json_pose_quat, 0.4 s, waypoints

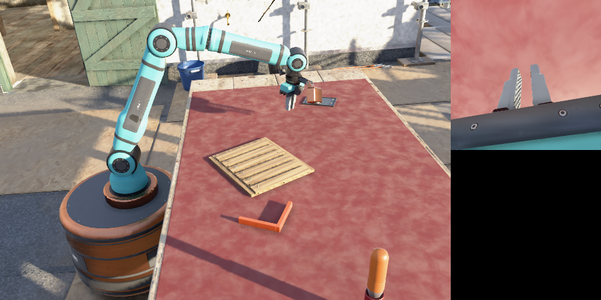R 840 32 65, -11 10 -99, 75 66 -2, 15. Base. Camera 611 -1668 832, -4 87 -49, 100 0 -8
{"arm": {"position": [0.840, 0.032, 0.065], "rotation": [0.070, -0.410, -0.909, -0.023], "gripper": 0.015}, "base": [0.000, 0.000, 0.000]}

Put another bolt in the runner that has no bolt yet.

{"arm": {"position": [0.906, 0.109, 0.064], "rotation": [0.031, -0.626, -0.779, -0.022]}}
